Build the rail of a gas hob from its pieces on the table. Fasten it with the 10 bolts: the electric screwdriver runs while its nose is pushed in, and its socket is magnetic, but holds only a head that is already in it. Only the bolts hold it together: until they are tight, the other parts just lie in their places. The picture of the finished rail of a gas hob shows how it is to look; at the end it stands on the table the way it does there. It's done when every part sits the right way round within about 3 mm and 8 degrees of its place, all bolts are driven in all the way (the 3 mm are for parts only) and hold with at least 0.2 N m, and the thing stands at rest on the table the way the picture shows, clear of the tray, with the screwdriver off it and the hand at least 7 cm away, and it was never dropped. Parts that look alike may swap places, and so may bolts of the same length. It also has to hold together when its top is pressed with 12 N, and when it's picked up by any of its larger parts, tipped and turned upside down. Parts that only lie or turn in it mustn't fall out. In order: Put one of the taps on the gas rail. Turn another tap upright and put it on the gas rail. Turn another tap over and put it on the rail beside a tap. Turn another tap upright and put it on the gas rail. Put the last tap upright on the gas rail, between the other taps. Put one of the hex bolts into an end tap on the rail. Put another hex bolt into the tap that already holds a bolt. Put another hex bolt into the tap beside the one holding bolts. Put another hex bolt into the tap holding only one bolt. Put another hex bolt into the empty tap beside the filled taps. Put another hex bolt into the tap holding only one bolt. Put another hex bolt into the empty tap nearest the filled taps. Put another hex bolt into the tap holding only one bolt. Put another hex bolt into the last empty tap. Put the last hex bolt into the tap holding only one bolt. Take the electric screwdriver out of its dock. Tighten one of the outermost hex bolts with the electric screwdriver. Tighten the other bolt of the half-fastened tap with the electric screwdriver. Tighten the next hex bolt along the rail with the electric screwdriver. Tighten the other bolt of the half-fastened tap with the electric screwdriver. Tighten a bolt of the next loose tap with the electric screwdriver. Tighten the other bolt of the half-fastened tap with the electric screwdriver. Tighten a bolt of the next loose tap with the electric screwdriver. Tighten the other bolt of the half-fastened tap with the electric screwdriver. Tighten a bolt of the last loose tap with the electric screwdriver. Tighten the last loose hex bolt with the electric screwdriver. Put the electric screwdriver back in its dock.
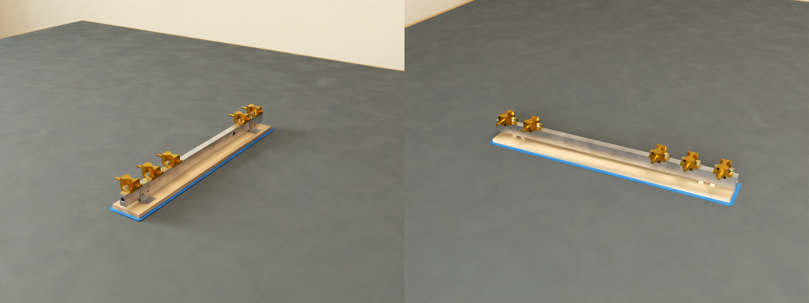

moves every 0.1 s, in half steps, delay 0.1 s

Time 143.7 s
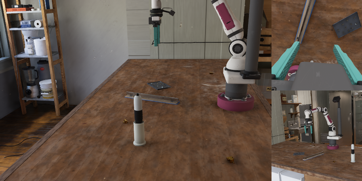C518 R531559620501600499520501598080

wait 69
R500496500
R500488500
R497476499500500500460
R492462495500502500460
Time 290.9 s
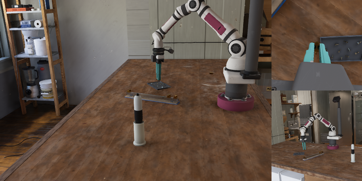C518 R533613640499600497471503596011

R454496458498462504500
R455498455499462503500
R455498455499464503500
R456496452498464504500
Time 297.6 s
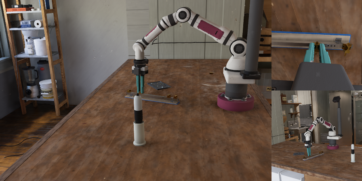C518 R507623611500600498414501551011

R499502498503496498500
R500502500502498499500
hold
hold
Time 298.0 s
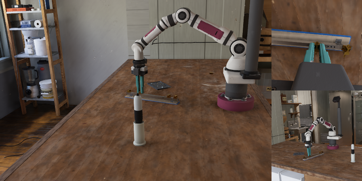C518 R507623611501600500412501548011

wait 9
R500502500502500499500
R502502499507500496500
R503502501511496495500
R500502500511482495500
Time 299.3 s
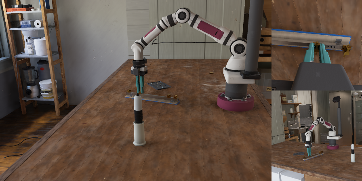C518 R507623611502600502412501548011

R500502500507482496500
R501502502503502498500
R501502502502522499500
R501502502500532500500
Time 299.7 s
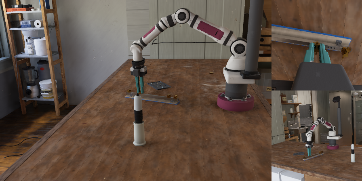C518 R507623611505600508409501542011

R499504503500524500500
R499504503500500500500
R500504504502478499500
R500504504503468501500
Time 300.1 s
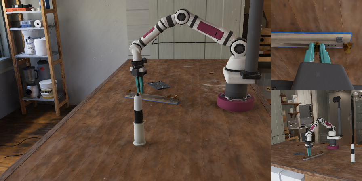C518 R507623611506600507416501554011

R500504504501474502500
R502504503500500500500
R503504505500520500500
R503504505498528501500
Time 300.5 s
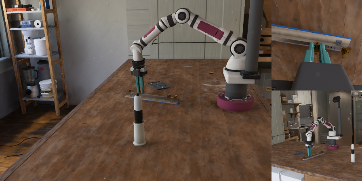C518 R507623611504600507409501542011

R502504503497520502500
R502504503495502503500
R500504504495490503500
R500504504495490503500
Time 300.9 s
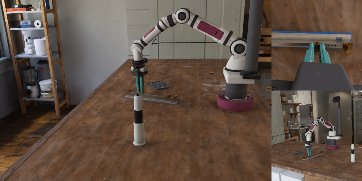C518 R507623611503600504415501552011

R499502503497494502500
R499502503498496501500
hold
hold
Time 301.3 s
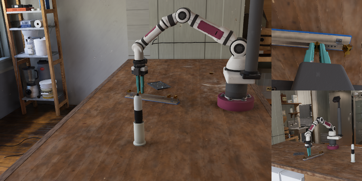C518 R507623611501600500412501548011

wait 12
R498502501
R498502501500500500515
R498502501500500500513
R498500501
R500500500
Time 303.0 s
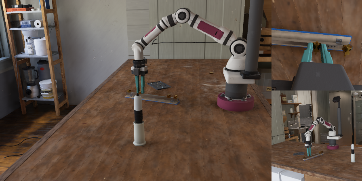C518 R507623612502600500412501548025

hold
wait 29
R500498500
R500488500
R499476503500500500509
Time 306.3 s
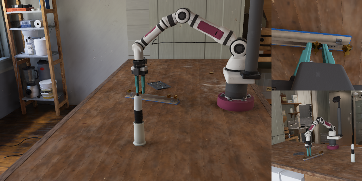C518 R507623612501600500412501548024

R502462506500502500500
R505456516498506501500
R512466545497514502500
R519482575492522503500
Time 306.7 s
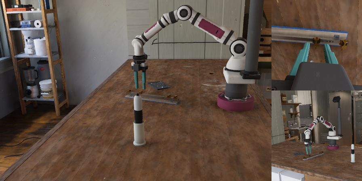C518 R507616613501600500413501549033

R525494595490526504500
R528502603492528505500
R534504602493530504500
R541506597493530504500
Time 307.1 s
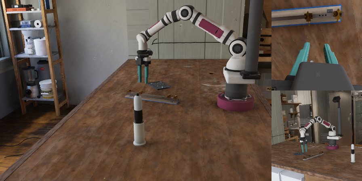C518 R512614631497600493423502564033

R544508595493530507500
R548510598494528509500
R551506595495528508500
R555502591495528508500
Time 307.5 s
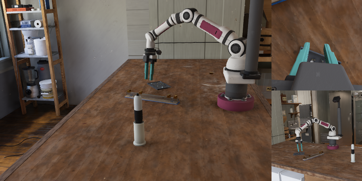C518 R521615651491599489438503578033

R560502587495528508500
R561502585495528508500
R563506581495528508500
R565508577498526508500
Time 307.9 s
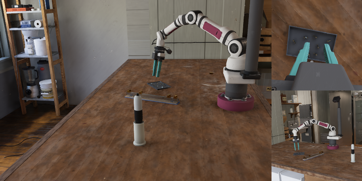C518 R533616669482598487455504589033

R572508575498526508500
R573506574498526508500
R576506575499526510500
R580508570499526510500
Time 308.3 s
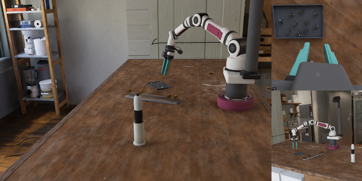C518 R548617685474596488472504596033

R587504566499526510500
R594500561499526510500
R596500558501524509500
R595504553501524509500
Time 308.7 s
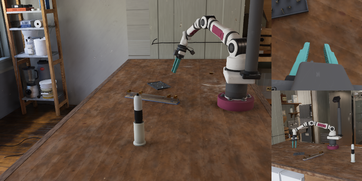C518 R566618699464593493490504599033

R595506549501524509500
R596506546501524509500
R596504543503524508500
R597504538503524508500
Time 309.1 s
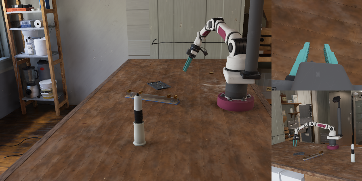C518 R586619709457590500507504600033

R599506529504524510500
R603508524504524510500
R607506522505524508500
R605506523504524507500
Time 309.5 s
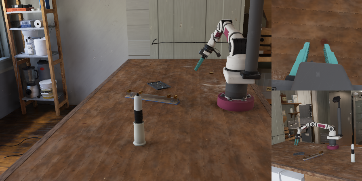C518 R606620716451587509524503597033

R597508521504522507500
R585512517504518507500
R568510514503514505500
R550510508504512502500
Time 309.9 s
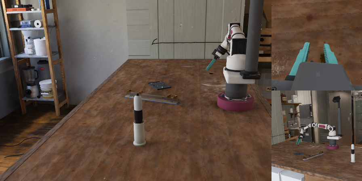C518 R626621720449584519538502593033

R533510503503508501500
R520508502501506502500
R513508501
R508508502
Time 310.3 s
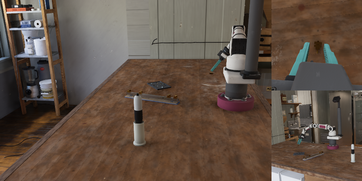C518 R634623721448582524544501590033

hold
hold
hold
hold
hold
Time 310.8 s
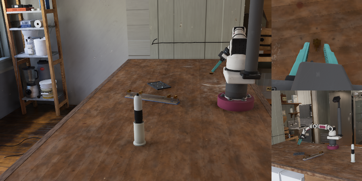C518 R635624721448582524544501590033

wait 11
R500500500500500500496
R497506502
R493512504
R492516505
R495516503
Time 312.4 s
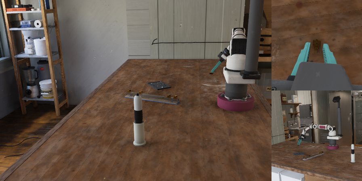C518 R634626721448582524544501590029

R498516501
R500512500
hold
R500502500
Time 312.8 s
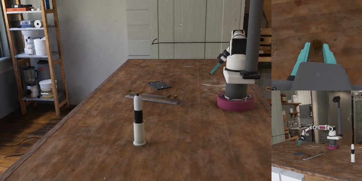C518 R634629721448582524544502590029

hold
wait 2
R500500500500500500497
R500500500500500500496
hold
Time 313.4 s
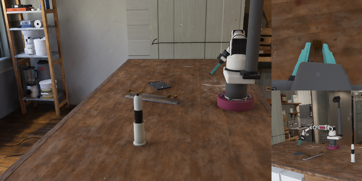C518 R634629721448582524544501590025

R500500500500500500497
hold
R500500500500500500497
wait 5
R500496500
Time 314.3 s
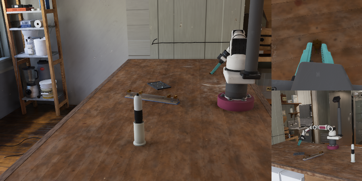C518 R634629721448582524544501590021

R500490500
R498486501
R499484503
R501482502
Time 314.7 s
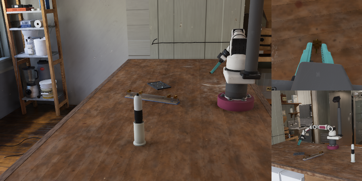C518 R634627722448582524544501590021

R502484499
R501490497
hold
R500498500
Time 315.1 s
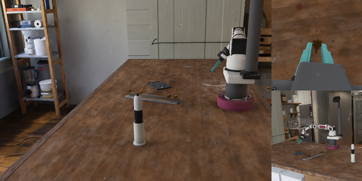C518 R634624722448582524544501590021

hold
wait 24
R497498499
R492490498498500501500
R483482496495502503500
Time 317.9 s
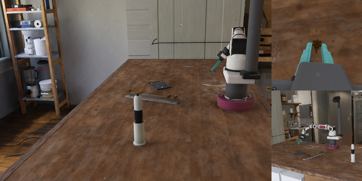C518 R634624722448582524544501590021

R465480489489504505500
R446482482481506507500
R429486474474508512500
R419488466470510512500
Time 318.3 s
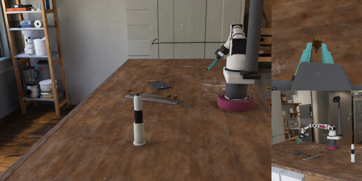C518 R627620720446582519546510588021

R415492459467512511500
R414496455464512511500
R413498453461512510500
R413498453462512508500
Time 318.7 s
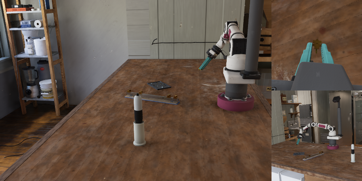C518 R610618712441580506552533579021

R414498450461512506500
R417498448462510503500
R422500445461510501500
R426498443461510501500
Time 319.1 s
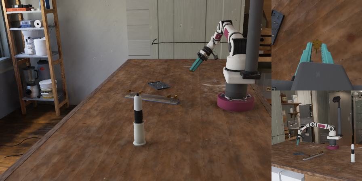C518 R592618702438578490557554562021

R427498442461512499500
R427498442462510496500
R431496440461510494500
R436496436461510494500
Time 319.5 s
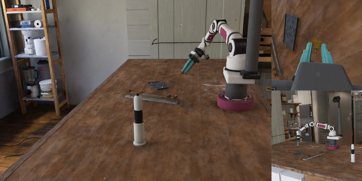C518 R577618691437574474562567541021

R439496434462510493500
R442496435463508490500
R446494434462508489500
R453494433463508486500
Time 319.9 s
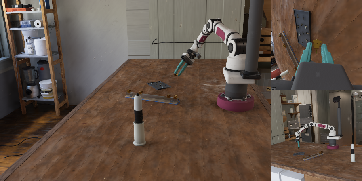C518 R566617679439569461567571520021

R455494434464508485500
R460494433464506485500
R463492434463506483500
R465492434464506480500
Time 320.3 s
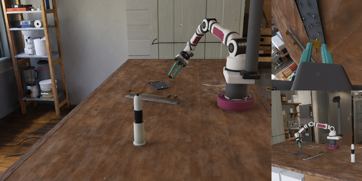C518 R555616664444562446576565496021

R468494431465506479500
R472496430467506478500
R473498432467504478500
R473502434469504477500
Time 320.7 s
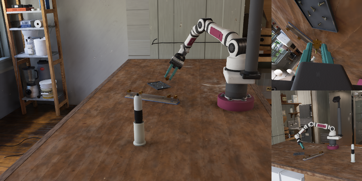C518 R548615650450555434584549478021

R472504437469504474500
R474502441469502474500
R479504440471502473500
R483506440473502472500
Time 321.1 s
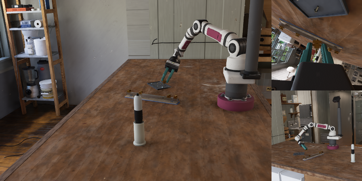C518 R542615637457548423590527467021

R485508443474502474500
R488512448478502476500
R492526465486502485500
R494536480494500494500
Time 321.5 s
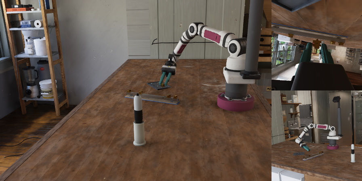C518 R539617625465541416593503463021

R497542492
R499538498
R499524503
R500510504
